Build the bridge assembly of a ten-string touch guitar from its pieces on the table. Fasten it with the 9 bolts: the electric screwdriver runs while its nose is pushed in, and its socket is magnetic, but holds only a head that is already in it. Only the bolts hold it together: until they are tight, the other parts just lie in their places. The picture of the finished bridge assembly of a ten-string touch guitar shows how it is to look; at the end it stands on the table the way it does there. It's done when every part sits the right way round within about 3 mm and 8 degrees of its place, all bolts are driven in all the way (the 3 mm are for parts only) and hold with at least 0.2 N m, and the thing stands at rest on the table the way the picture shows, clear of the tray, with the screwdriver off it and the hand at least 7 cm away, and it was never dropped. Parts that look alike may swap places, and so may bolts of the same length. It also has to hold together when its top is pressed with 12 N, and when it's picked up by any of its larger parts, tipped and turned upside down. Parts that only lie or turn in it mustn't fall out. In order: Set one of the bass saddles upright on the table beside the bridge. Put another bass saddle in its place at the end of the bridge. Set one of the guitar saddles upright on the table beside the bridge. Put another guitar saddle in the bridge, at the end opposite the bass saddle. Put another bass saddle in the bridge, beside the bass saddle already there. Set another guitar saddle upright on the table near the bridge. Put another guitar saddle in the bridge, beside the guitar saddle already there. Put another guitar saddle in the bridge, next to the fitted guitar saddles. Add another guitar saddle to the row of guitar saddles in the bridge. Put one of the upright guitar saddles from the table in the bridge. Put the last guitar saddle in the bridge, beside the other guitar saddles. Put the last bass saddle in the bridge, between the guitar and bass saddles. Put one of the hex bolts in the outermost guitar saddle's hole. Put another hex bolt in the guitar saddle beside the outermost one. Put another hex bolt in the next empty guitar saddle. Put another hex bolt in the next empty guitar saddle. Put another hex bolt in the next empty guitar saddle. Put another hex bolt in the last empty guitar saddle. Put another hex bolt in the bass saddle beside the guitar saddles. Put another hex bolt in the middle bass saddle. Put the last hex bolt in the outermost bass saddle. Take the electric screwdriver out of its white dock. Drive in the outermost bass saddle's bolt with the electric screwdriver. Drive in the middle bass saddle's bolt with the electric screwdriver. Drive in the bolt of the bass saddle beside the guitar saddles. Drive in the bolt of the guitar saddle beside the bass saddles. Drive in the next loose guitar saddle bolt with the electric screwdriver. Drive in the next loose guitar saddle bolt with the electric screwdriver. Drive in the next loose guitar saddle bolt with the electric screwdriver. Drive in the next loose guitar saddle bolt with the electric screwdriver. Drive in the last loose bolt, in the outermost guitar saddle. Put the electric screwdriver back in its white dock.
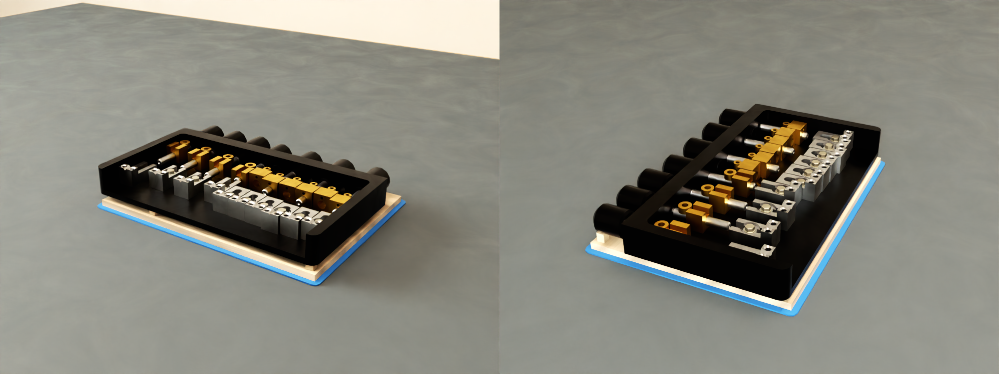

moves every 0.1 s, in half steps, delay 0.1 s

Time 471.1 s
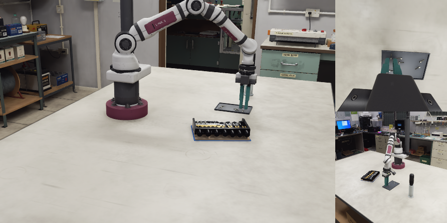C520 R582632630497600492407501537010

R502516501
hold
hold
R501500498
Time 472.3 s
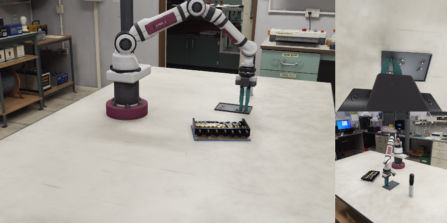C520 R583634630497600492407501537010

hold
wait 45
R500498500
R502482501
R501464498502500501500
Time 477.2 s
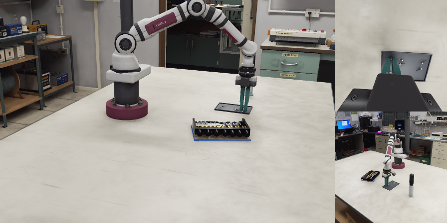C520 R583634630497600492407501537006

R498444487507502498500
R496430472514508494500
R488432448526514489500
R480444427534518483500
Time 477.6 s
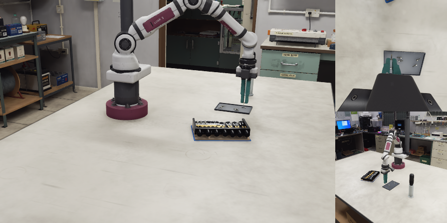C520 R582623627500600497408501539006

R474456415540522479500
R469466409543524475500
R465476410541524475500
R459486414539524474500
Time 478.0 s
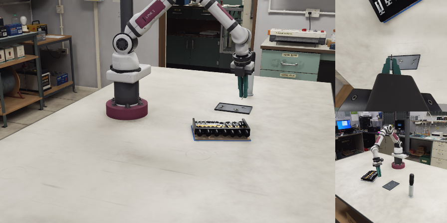C520 R577613610518595525415502553006

R455492420538524472500
R452494423537524467500
R446498423536524465500
R443502424536524463500
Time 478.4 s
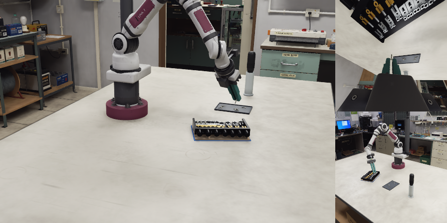C520 R567610592543578545427501568006

R444510429535524460500
R445518433533524460500
R450522443527520464500
R461526457521516471500
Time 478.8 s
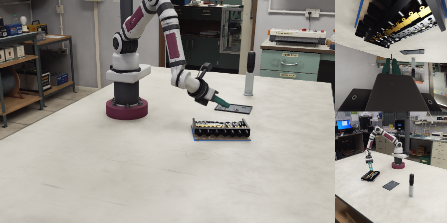C520 R555612576571548552441501581006

R475530474514510481500
R486530485507506490500
R495518494504502495500
R500508500
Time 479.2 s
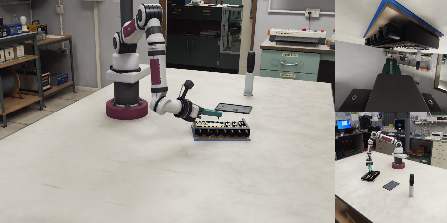C520 R548618569582530549448500586006

hold
hold
hold
hold
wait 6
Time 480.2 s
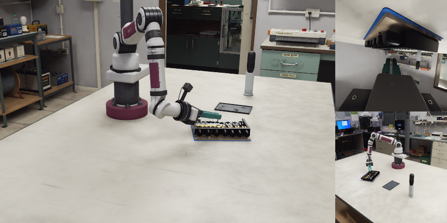C520 R548619569582529550448500586006

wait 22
R497502503
R487514521
R471528548
R464532558
R475522542
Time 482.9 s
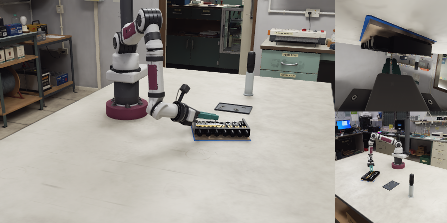C520 R545622574582528549449500586006

R490508518
hold
hold
hold
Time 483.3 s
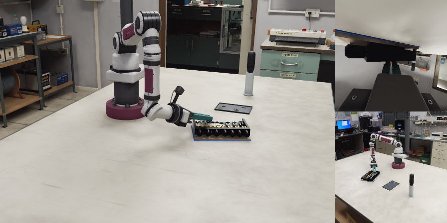C520 R542624580582529550448500586006

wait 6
R500500500499500502500
R500500500499500504500
hold
hold
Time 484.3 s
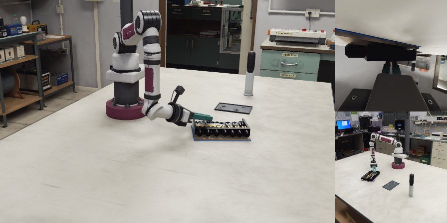C520 R542624580582530549448499586006

hold
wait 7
R500504500
R500508500
R500508500
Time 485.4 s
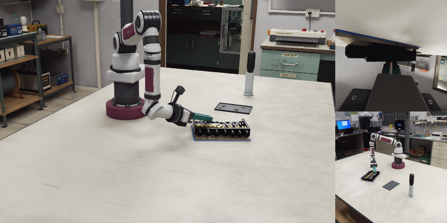C520 R542625580581530550448499586006

hold
R500502500
hold
hold
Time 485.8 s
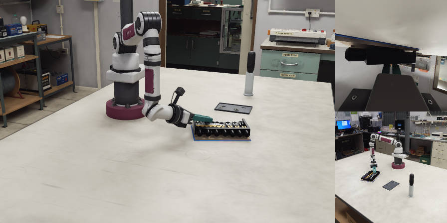C520 R542626580581530549448499586006

hold
hold
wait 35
R500500500500500500514
R500500500500500500504
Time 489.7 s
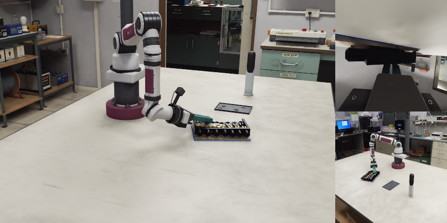C520 R542626580581530549448499586006

hold
hold
hold
hold
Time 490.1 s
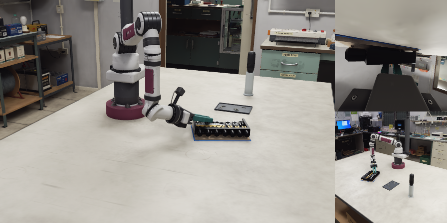C520 R542626580581530549448499586010

R498492499498500499500
R494478498496498499500
R498470501485492495500
R508472509467484490500
R517478513452476486500
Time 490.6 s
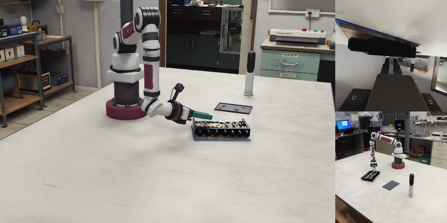C520 R542622580581532550446505584010

R520484517446470484500
R522488517445466481500
R524490518447464482500
R526492518447462482500
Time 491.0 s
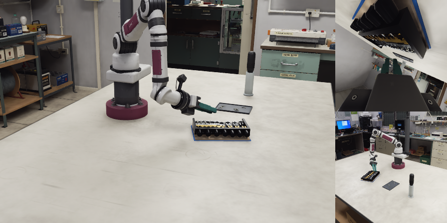C520 R546618583574542552433541563010

R526494518448462480500
R526496518449460481500
R525496520451458481500
R525494520453458482500
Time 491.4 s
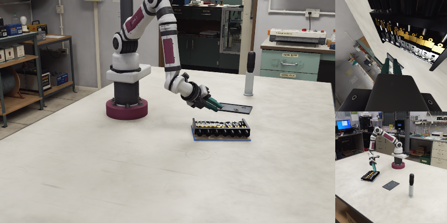C520 R551617587566553554429567520010

R527494521454456480500
R527496521454454480500
R527498523456454480500
R526500525460452482500
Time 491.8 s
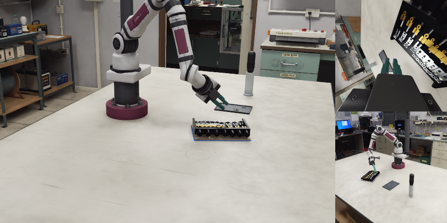C520 R557616591556563554441576472010

R526500525460450480500
R526498525460450480500
R526498525462448480500
R524500526463448483500
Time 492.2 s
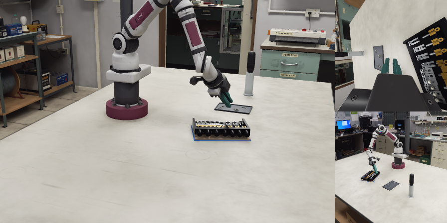C520 R563616597546572552470568433010

R523500528465448483500
R523498528466446481500
R523498528468444482500
R523500528470442482500
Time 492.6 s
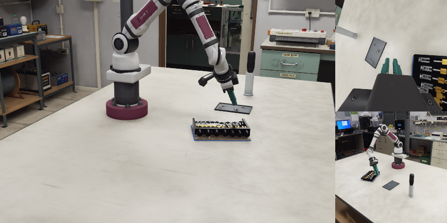C520 R568616602536580548510548413010

R523502528471442485500
R523504528471442485500
R522504530474440484500
R520504531475440486500
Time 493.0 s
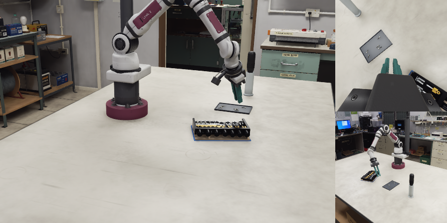C520 R573616609525587543552525418010

R520504531477440487500
R522504532477438487500
R520504531479438487500
R519504533480438490500
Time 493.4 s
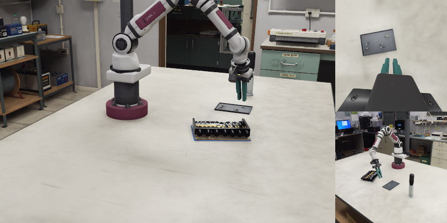C520 R578617616516592536585505448010

R517506532480438490500
R517508532482436490500
R517508532483436493500
R515510532483436493500
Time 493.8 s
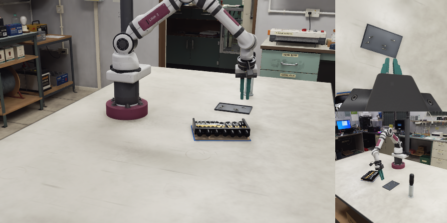C520 R582618623507596527600494494010

R513510533485436493500
R511512533487436496500
R511516533488436498500
R511518533488438498500
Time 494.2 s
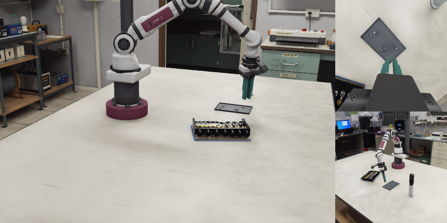C520 R585620630499598517591493542010

R509520532490442499500
R508524528492448500500
R506530521494456500500
R504532514496468501500
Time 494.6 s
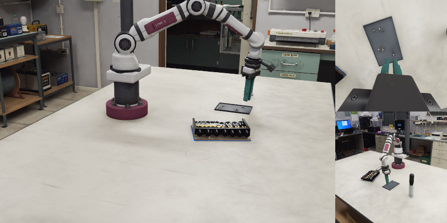C520 R587625636494600508564498577010

R502530509498482499500
R501522504500492500500
hold
R500502500
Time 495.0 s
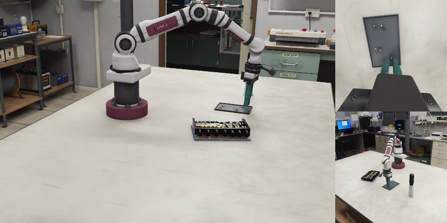C520 R587631639492600504550501586010

hold
hold
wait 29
R500502500500498500500
R500506500500496500500
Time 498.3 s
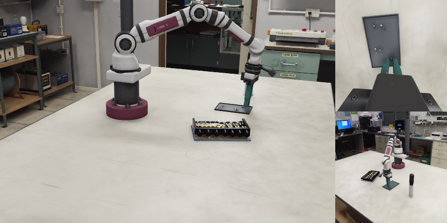C520 R587631639492600504550500586010

R500510500500496500500
R500510500
R500508500501498498500
R502506501
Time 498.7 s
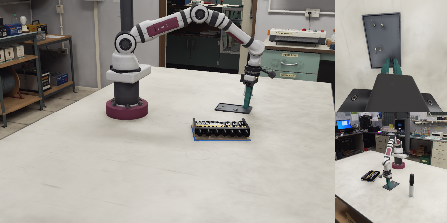C520 R587633639492600504548500588010

hold
R500502500
R500500500500500500490
hold
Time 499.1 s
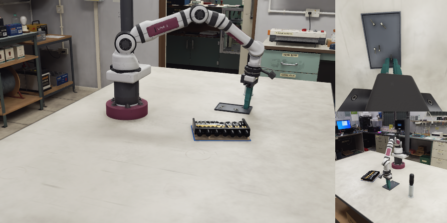C520 R587634639492600504548500588010

hold
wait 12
R498500499500506500500
R499496498500516500500
R501496498500526500500
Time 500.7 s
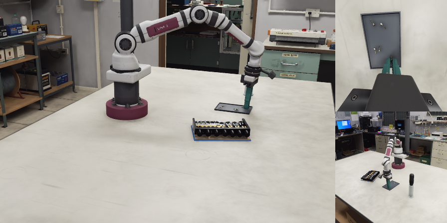C520 R587634639492600504549500587006

R500498500500534500500
R498500499499534502500
R498502499499526502500
R498504499500516500500
